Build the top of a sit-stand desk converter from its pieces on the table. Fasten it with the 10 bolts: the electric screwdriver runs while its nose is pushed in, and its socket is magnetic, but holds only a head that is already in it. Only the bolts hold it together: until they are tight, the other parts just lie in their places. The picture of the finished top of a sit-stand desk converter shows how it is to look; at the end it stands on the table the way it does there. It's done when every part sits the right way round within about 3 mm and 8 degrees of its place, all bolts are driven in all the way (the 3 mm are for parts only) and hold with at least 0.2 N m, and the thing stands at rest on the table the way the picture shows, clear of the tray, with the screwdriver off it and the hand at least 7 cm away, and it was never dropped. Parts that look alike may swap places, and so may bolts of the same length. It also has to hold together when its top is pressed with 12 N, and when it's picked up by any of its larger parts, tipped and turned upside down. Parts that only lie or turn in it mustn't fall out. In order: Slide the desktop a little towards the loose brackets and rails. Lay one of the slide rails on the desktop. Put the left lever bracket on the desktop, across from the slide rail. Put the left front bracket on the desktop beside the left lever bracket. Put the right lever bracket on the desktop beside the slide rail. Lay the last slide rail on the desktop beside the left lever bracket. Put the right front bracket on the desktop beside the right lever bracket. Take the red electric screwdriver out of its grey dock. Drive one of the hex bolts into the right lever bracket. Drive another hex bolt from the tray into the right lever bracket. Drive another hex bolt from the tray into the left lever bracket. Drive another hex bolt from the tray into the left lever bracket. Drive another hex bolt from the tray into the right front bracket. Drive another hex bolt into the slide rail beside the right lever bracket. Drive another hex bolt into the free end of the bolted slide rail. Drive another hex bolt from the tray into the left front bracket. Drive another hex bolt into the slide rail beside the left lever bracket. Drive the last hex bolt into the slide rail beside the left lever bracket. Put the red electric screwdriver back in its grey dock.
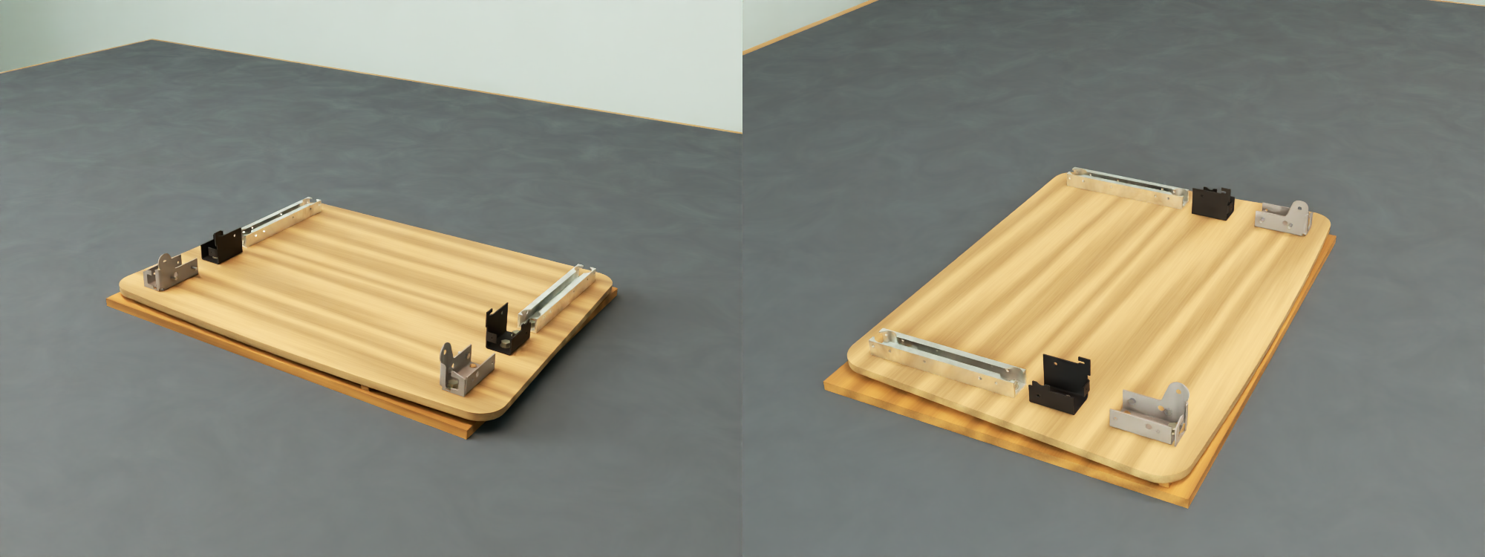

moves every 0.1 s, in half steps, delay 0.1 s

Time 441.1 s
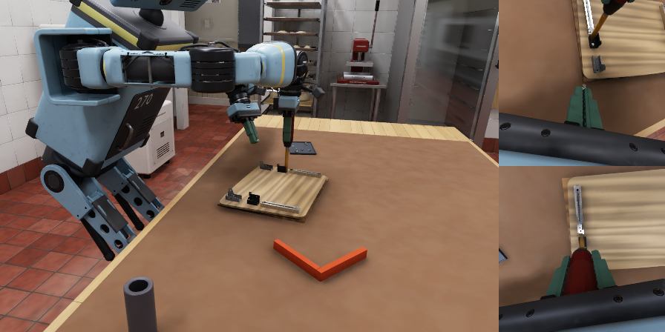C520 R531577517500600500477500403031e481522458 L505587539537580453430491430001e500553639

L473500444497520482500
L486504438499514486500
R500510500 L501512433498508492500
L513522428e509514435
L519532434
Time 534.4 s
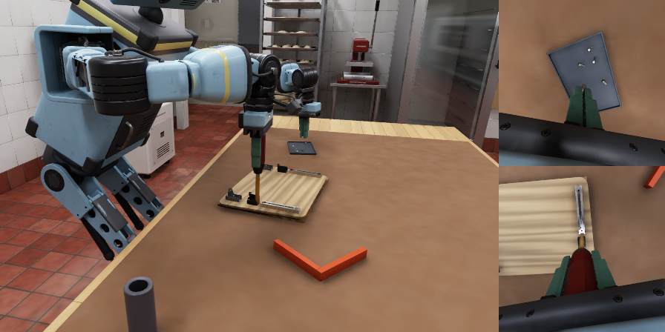C520 R507577460500600499477499403031e447524413 L553595586506600499417505555001e500546645

L455496405475478503500
L452500405474478500500
L451498404473478502500e500524481
L453498401475478503500
L454498399475478506500
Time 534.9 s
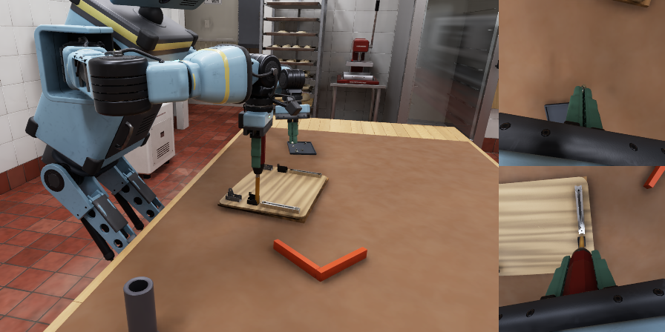C520 R507577460500600499477499403031e447524413 L540594560506597476407514534001e500552640

R500510500 L454496399474478508500
L452496403473480509500
L449496403473480509500
L449496403475480510500
L452496403475480510500e494532452
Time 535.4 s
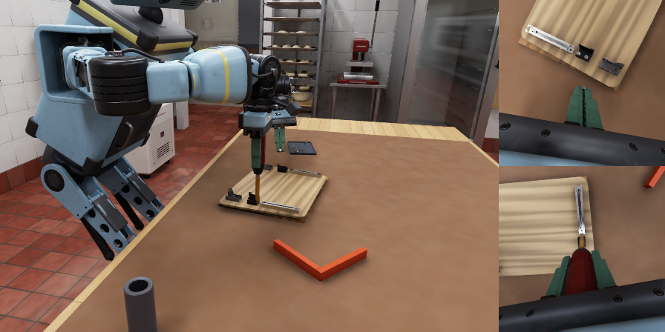C520 R507577460500600499477499403031e447524413 L525593530506588453401512509001e499564626

L453496404475482510500
R501510498 L458498408475482510500
L464506417478484510500
L476516429484488507500
R500510500 L485526444491492504500
